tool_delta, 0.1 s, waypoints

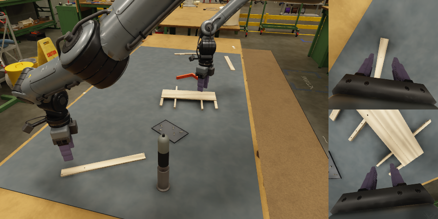R 202 509 1009, 0 100 0, 60 0 80, 38. L -327 529 554, 0 100 0, -29 0 96, 52. Base. Camera 626, 0 54 84, 100 -1 0

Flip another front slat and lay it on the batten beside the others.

R501501509501500500500 L501501510500500501500 B500500500
